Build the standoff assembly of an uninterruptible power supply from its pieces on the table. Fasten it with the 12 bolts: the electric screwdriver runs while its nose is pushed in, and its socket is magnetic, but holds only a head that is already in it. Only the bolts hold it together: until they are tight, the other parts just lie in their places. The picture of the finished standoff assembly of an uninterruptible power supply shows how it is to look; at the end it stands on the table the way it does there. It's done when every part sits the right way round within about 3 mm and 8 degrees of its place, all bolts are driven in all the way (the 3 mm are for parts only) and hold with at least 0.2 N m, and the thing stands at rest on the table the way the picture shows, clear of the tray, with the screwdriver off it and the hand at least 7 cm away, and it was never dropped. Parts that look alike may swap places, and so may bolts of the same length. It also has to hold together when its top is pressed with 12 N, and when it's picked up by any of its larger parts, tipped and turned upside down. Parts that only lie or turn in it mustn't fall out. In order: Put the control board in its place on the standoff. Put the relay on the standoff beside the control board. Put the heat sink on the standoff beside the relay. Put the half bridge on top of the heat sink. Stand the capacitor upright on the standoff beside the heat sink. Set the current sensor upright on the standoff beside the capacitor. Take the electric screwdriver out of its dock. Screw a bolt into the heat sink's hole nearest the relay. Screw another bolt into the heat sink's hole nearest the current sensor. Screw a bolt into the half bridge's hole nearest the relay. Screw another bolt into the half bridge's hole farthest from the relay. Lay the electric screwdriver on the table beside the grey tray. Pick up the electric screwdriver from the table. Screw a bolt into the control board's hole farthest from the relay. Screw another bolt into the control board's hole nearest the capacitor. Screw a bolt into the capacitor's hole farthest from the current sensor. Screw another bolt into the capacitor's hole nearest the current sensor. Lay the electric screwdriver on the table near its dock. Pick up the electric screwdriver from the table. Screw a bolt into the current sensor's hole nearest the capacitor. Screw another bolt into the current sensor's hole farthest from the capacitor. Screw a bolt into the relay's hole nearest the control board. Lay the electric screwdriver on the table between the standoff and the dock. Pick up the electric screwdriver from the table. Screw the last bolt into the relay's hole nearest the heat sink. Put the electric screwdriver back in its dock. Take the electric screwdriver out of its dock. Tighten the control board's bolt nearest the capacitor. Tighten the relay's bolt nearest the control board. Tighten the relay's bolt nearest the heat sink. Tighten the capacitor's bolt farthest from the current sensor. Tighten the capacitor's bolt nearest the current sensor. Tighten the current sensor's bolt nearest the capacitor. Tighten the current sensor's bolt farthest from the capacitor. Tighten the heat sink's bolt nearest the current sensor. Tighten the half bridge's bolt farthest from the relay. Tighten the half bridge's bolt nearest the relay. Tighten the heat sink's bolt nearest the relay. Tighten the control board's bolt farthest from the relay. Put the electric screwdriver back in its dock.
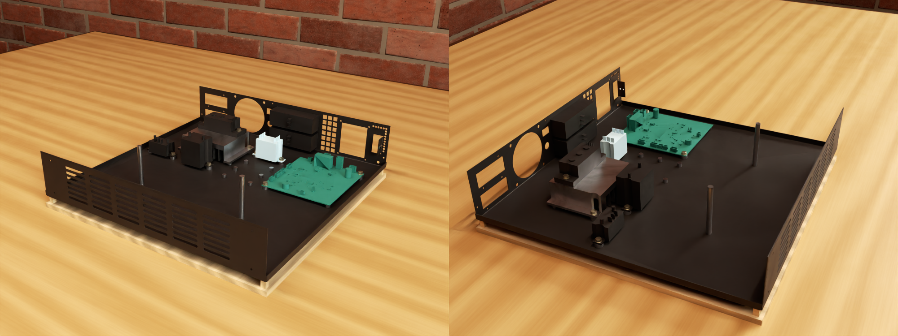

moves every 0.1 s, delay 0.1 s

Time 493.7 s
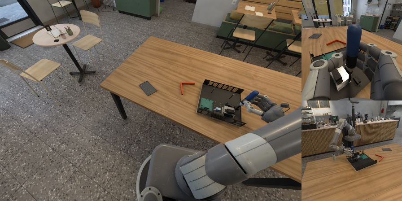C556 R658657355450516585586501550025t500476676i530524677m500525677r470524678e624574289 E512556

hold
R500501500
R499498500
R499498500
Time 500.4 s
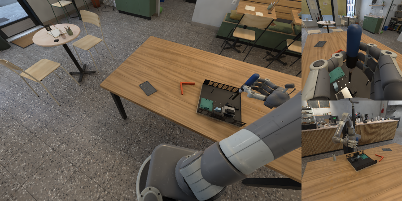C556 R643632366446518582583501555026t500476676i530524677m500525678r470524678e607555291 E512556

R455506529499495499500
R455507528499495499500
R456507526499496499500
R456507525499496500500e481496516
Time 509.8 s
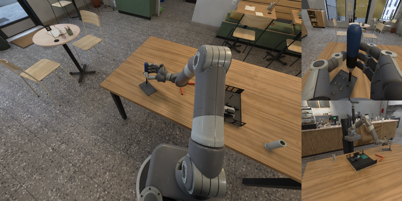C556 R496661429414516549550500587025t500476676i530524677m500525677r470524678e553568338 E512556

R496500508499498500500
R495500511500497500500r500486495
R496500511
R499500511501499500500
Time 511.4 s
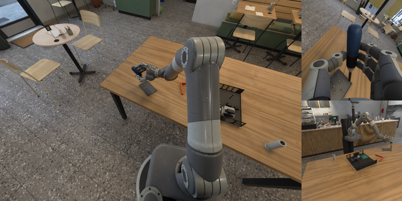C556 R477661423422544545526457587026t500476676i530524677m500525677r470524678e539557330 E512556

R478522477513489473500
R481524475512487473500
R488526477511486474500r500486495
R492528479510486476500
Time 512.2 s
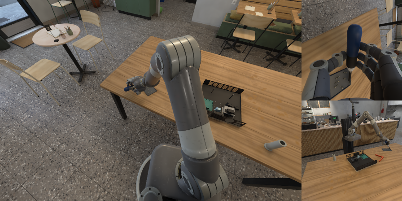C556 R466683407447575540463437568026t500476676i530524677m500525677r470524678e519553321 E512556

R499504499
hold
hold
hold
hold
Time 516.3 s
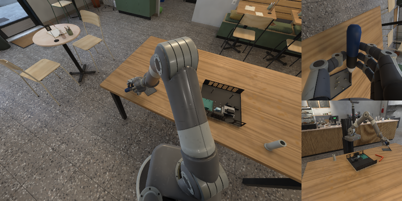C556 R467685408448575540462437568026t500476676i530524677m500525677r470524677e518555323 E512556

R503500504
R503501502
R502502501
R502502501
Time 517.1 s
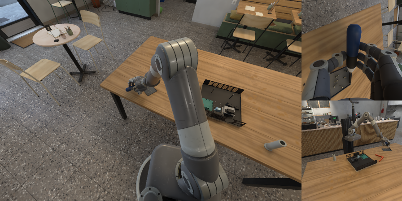C556 R469685411448575540462437568026t500476676i530524678m500525677r470524677e518556324 E512556

hold
R504501502
hold
R504501502
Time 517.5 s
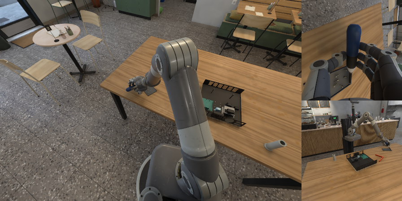C556 R469685411448575540461437567026t500476676i530524678m500525677r470524677e519556324 E512556

R504501502499500501500
R505501503
hold
R504501503499500501500
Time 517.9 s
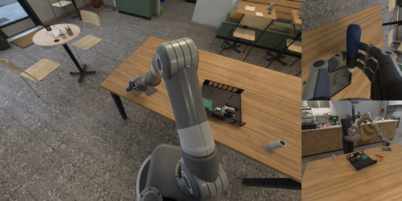C556 R470685411447575540461437567026t500476676i530524678m500525677r470524677e519556325 E512556

hold
R503501502
R501499501
R500497500
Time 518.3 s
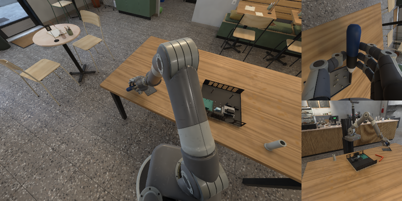C556 R470685411447575539461437567026t500476676i530524678m500525677r470524678e519556325 E512556

R500496498
R500495496
R499493496
R500492497
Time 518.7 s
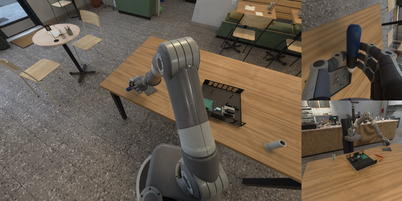C556 R469684410447575539462437568026t500476676i530524678m500525677r470524678e519555323 E512556

R502491497
R505490495
R509490491
R513491487
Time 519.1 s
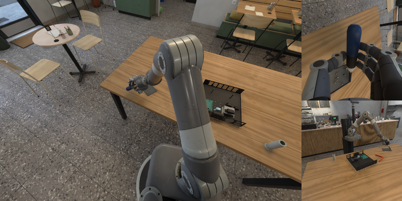C556 R470681408447575539462437568026t500476676i530524678m500525677r470524678e520552321 E512556

R513493487
R510494490
R506497494
hold
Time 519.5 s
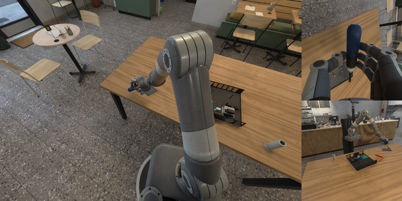C556 R475678403447575539462437568026t500476676i530524678m500525677r470524678e523548317 E512556

R500499500
hold
hold
hold
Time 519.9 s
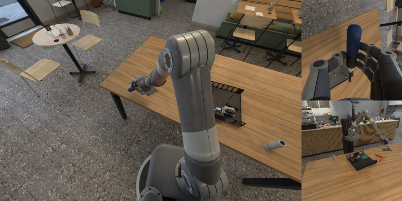C556 R475677403447575539462437568026t500476676i530524678m500525677r470524678e524548317 E512556

hold
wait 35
R502498499
R506495499500501501500
R512492499500502502500
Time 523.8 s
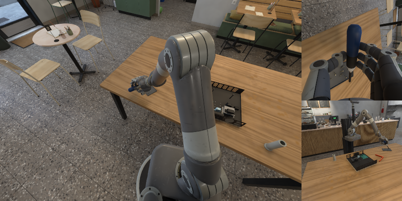C556 R476677403447575539462437568026t500476676i530524678m500525677r470524678e524548317 E512556

R522490498499503503500
R532489496499504505500
R542488495499506507500
R549488494498507508500
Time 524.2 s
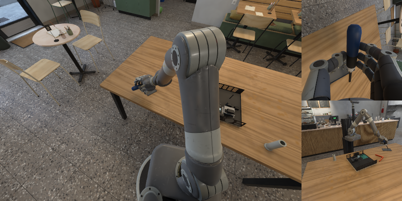C556 R485673402445573541468436570026t500476676i530524678m500525677r470524678e529545315 E512556

R552488494497507508500
R553489494497507509500
R553488494497507509500
R552487494497507509500
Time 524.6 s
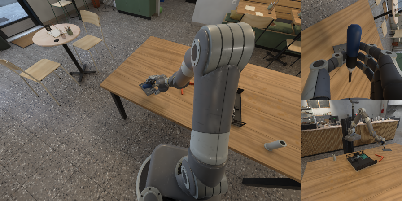C556 R507668399441567545484436575026t500476676i530524678m500525677r470524678e540542312 E512556

R552487494497507509500
R552488495497506509500
R551490494497506509500
R550490492497507510500
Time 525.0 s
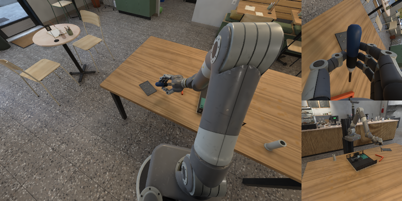C556 R529663397437561549501438578026t500476676i530524678m500525677r470524678e551540311 E512556

R550489490497507510500e521504501
R551488489496506510500
R550488488496506511500
R550488487496506511500
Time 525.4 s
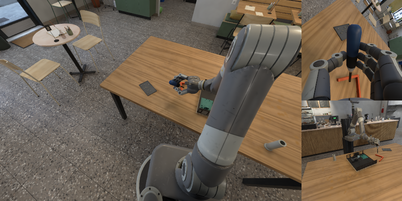C556 R554658391434553553520444581026t500476676i530524678m500525677r470524678e563542310 E512556

R551487486496506511500
R551486485496505511500
R551487485496505511500
R551488485496505511500
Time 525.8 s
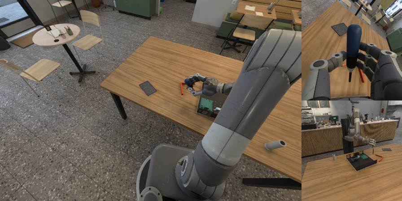C556 R577652385430545556536454581026t500476676i530524678m500525677r470524678e576545309 E512556

R550489484496505511500i500487495
R549489482496505512500e529513498
R547487479496504512500
R545486477496504512500
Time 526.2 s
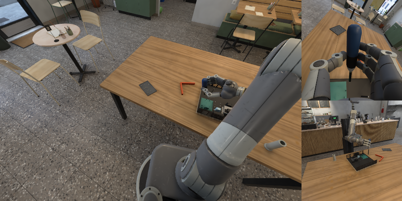C556 R598647377428536559549467581026t500476676i530524677m500525677r470524678e588550307 E512556

R545486474496504512500
R545487474496504512500i500488496
R544488475496504512500
R544489475496503512500
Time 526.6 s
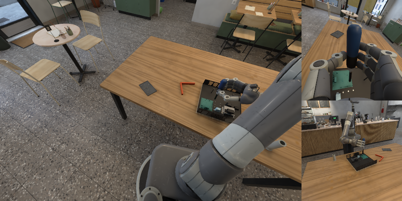C556 R616642367426528561558480579026t500476676i530524677m500525677r470524678e598554302 E512556

R541491475496502511500e528517486
R535494478496502510500
R526501484497502508500
R518508489498501506500
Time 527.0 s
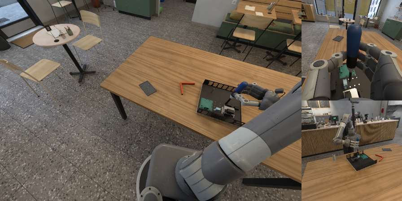C556 R633638356425520563563495577026t500476676i530524677m500525677r470524678e610561295 E512556

R510513495
R503514499
R500510501
R499506501500501500500
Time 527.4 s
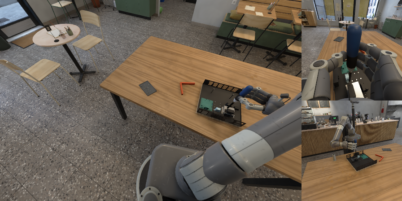C556 R639643353424517563564500577026t500476676i530524677m500525677r470524678e616567293 E512556

hold
hold
hold
hold
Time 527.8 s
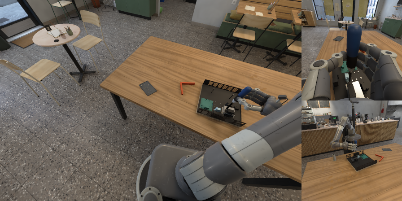C556 R639645353425517564565500576026t500476676i530524677m500525677r470524678e617568294 E512556

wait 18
R501501499
R503503498
R503504497
R502504498
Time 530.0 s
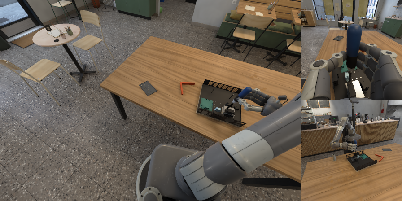C556 R639646353425517563564500576026t500476676i530524677m500525677r470524678e617568294 E512556

R501504499
R500503499
R500502499
R500502500
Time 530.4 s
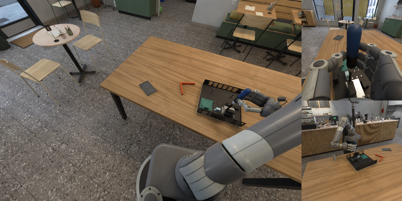C556 R640648352425517563564500576026t500476676i530524677m500525677r470524678e618570294 E512556

R500501500r500485495
hold
hold
hold
hold
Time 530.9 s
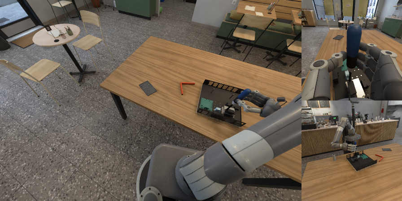C556 R640648352425517564564500576026t500476676i530524677m500525677r470524678e619570294 E512556

hold
hold
hold
hold
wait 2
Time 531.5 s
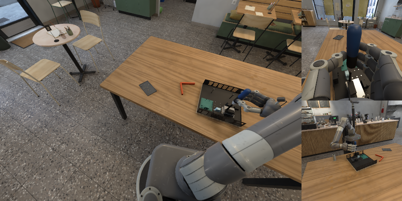C556 R640648352425517564564500576026t500476676i530524677m500525677r470524678e619570294 E512556

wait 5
R499500500
R499501500
R499501500i500489496
R500502500
R500502500
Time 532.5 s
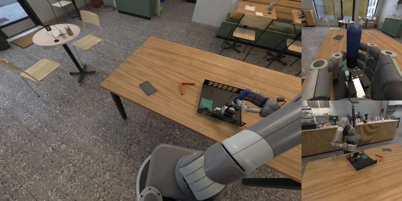C556 R639649352425517564564500576026t500476676i530524677m500525677r470524678e619570294 E512556

R500501500
R499501500
hold
hold
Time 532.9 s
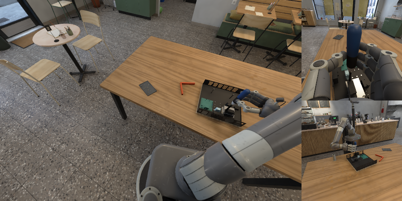C556 R640649353425517564565500576025t500476676i530524677m500525677r470524678e619571294 E512556

hold
hold
hold
hold
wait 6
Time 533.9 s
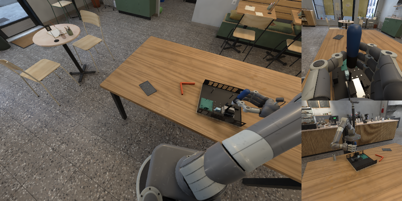C556 R640649353425517564565500576025t500476676i530524677m500525677r470524678e619571294 E512556

hold
hold
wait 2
R500502500
R501503499
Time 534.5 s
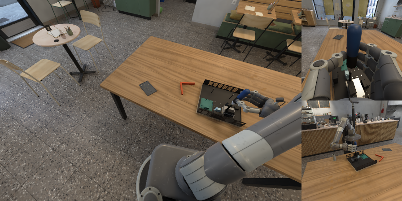C556 R640649353425517564565500576025t500476676i530524677m500525677r470524678e619571294 E512556

hold
R500503499
hold
hold
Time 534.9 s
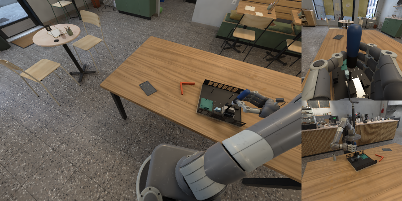C556 R640650352425517564565500576025t500476676i530524677m500525677r470524678e619571294 E512556

hold
R500503500
hold
hold
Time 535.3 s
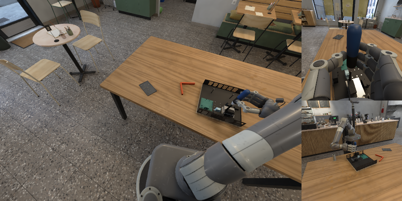C556 R640650353425517564565500576025t500476676i530524677m500525677r470524678e620572294 E512556

R500503499
hold
hold
hold
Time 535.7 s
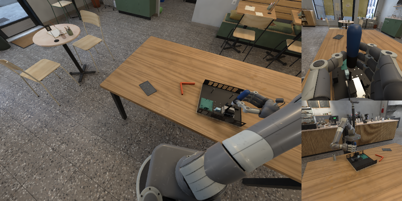C556 R640650352425517564565500576025t500476676i530524677m500525677r470524678e620572294 E512556

R499502500
hold
Ri500489497
R500502500
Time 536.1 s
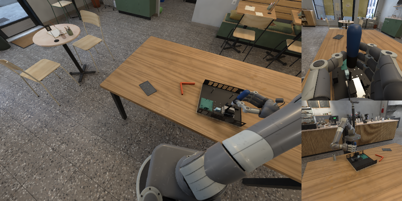C556 R640650352425517564565500576025t500476676i530524677m500525677r470524678e620572294 E512556

R500501500
R499499500
R499499500
hold
